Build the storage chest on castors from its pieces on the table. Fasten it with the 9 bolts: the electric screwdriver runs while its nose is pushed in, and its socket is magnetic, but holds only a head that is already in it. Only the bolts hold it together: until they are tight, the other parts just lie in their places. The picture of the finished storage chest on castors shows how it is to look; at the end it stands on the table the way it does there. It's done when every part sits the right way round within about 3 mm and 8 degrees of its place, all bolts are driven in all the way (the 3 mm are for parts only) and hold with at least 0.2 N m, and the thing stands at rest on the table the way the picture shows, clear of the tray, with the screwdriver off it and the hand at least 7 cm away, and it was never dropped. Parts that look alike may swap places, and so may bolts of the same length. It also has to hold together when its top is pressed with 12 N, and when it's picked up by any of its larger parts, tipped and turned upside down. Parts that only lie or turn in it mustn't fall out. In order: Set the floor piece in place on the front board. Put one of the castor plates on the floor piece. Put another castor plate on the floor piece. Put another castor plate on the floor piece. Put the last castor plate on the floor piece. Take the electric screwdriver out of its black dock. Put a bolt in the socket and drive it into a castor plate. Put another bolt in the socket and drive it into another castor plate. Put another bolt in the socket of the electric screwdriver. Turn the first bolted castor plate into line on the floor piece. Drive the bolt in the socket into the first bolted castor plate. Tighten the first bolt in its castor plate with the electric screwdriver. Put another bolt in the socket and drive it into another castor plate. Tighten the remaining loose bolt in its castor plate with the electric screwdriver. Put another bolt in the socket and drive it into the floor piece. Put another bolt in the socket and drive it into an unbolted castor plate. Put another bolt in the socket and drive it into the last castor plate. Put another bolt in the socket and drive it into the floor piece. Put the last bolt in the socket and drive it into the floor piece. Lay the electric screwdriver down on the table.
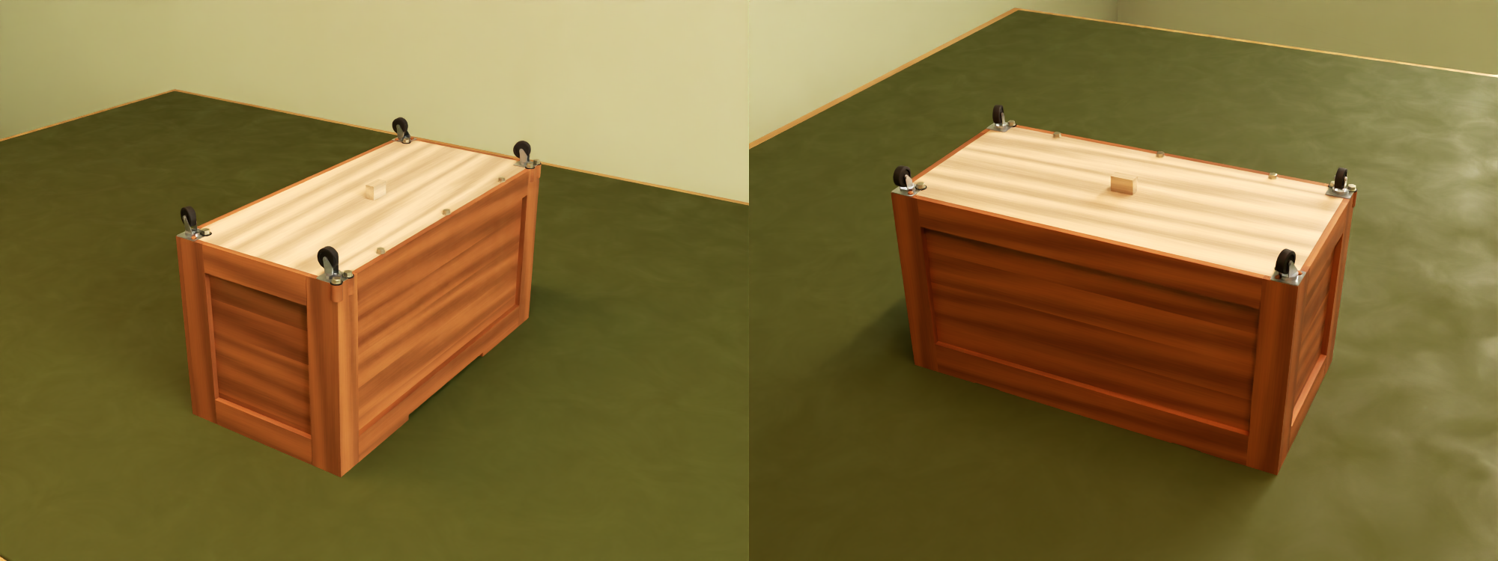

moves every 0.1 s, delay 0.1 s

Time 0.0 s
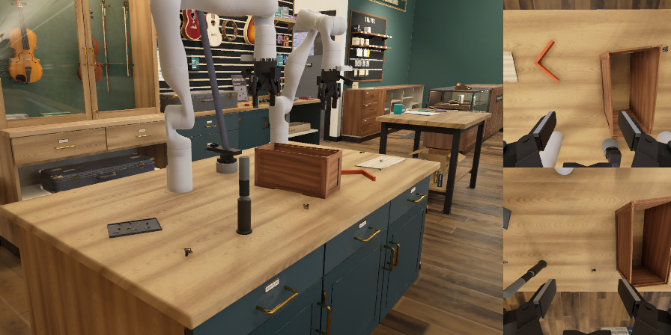C514 R509529588501600500563500578085e432447577 L578536654500600500436500423085e564442730

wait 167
R501501499500501500500 L502501502
R502504498500503500500 L507503506
R505509496500505500493 L514507512500500500495
R509517492500509500500 L521513521
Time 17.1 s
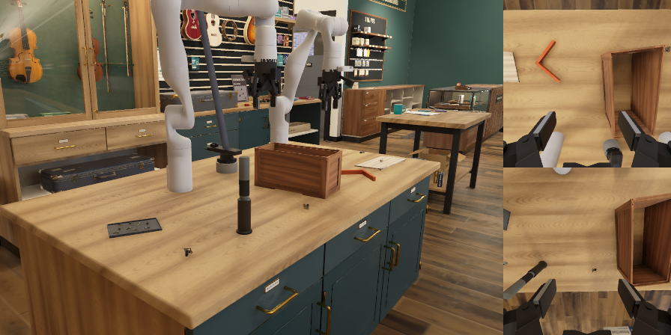C514 R510530587501600500566500575085e433447577 L581537657500600500436500423085e564442732

R513524487500514500487 L528517528499501499490
R516528485500517500500 L534519533
R517529484500518500495 L536519536499501500496
R518530485500518499500 L537518539500500500500
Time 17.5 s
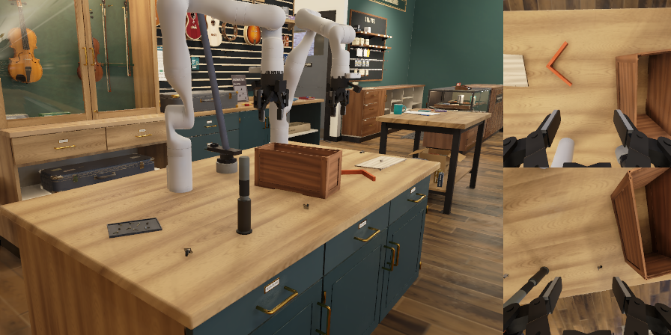C514 R516542582500600500581500558065e440449574 L595545670500600499435499424071e564441739

R517530485500519499494e518506493 L536517539500500499495
R516530485500519499500 L536518539
R516529483499519499494 L536520538499501499496
R516530484499519499500 L534519535
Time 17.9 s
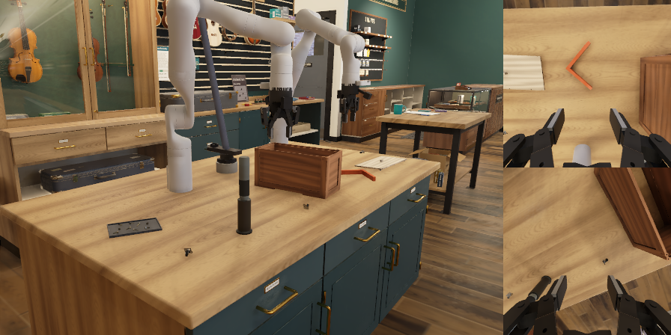C514 R523554575500600500594500534053e448453569 L610553686501600498434500425062e566441745

R516530483500519499494 L533519534500500499495
R517530483500518500500e521512490 L534520533500500499500e523508518
R517529483500518500494 L536522535500501500495e532512527
R518529485499518499500 L536521535e534515532
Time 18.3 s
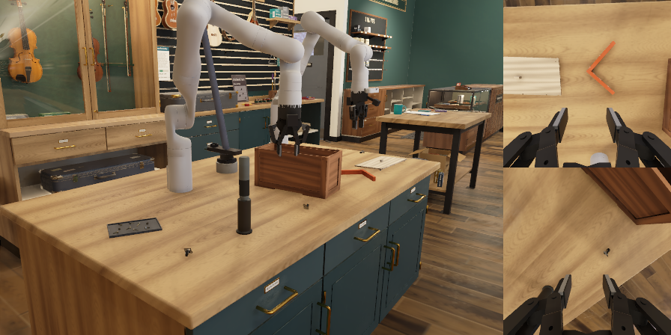C514 R530567568499600500600501508040e458459565 L624562700501600498433499425052e575444753

R516531483499519499494 L537519535499500499495e533518535
R518531484500519499500 L536519536499500499500e533522540
R518531484500518499495 L537518537500501499495e532525542
R515532487499516499500 L536519536500501499500e532529542
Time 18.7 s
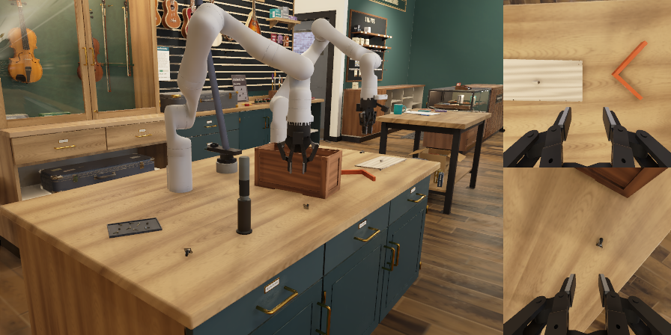C514 R538580562500600500598500480029e467466561 L640569715502600497433499426042e589453769

R511532490499513500500 L537520537500500499496e531534544
R507531494500508500500 L538522537500500499500e531540546
R504526497500503499500 L538523537500501499495e530546546
R500518499 L536523535e528551544
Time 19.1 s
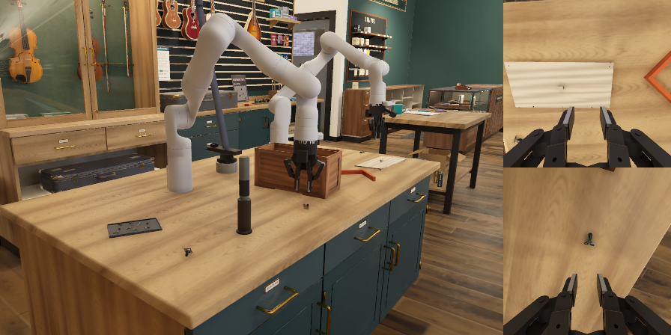C514 R541593559499600500595501467029e474473557 L656578731503600496432499427034e603470788

R500509499499500499503 L531524529500500499500e523549536
R500503500500500500503 L520527519
R500501500500500500503 L509527509
R500500500500500500497 L502520503
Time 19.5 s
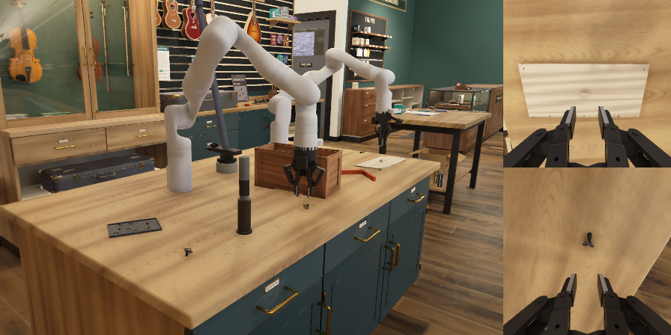C514 R541596559500600500595500468032e475474557 L665589740503600496432499427033e610486798

L500512500500501499503
L500505499500500499503
L500502500500500500503
R500500500500500500506 L499500500500500500503
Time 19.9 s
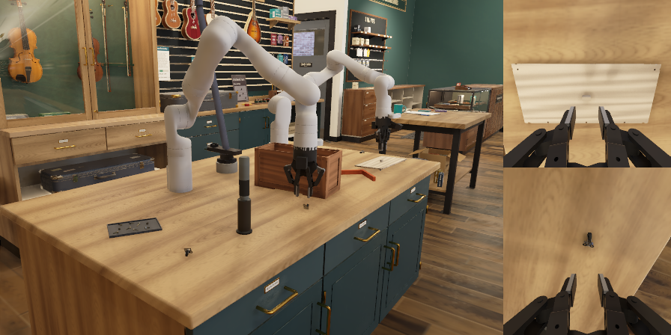C514 R541595558500600500595500467027e475474557 L665592740504600496432500427036e611487798

L500500500500500500496
L500499500
hold
hold
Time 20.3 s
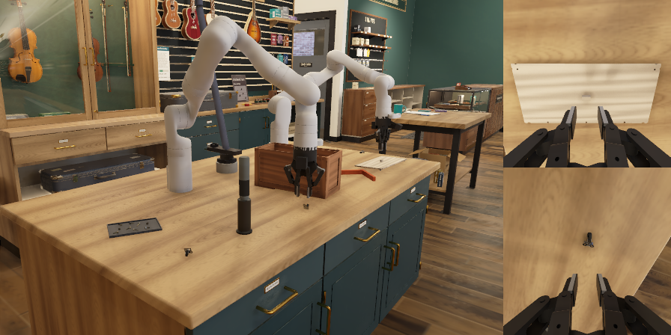C514 R541595558500600500595500467028e475474557 L665592740504600496432499427032e611487798

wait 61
L500502500
L501508500
L501516501
L500522500
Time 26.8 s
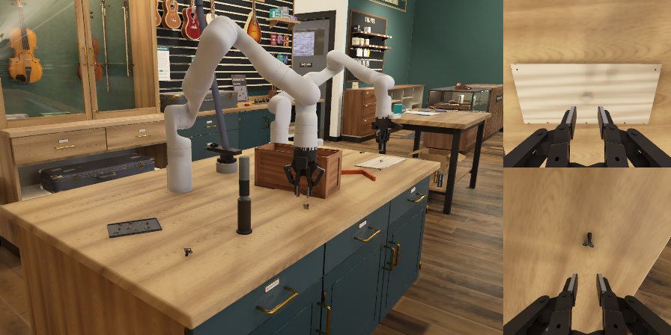C514 R541596558500600500595500467028e475474557 L665594740504600496432500427032e612488798

L500525499e510515500
L500522499
L501516501501500500500
L500511501
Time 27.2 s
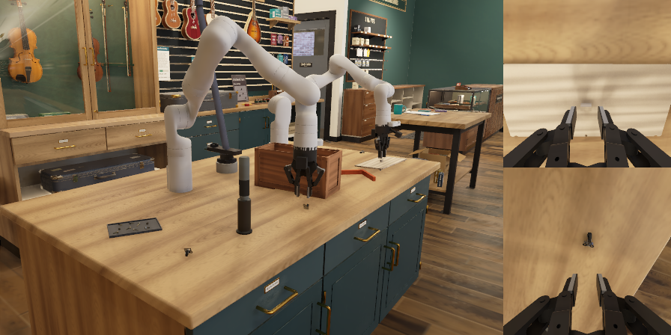C514 R541596558500600500595500467028e475474557 L665603740504600496432499427032e615493798

L499508500500500500500
L499504501
hold
L500500500
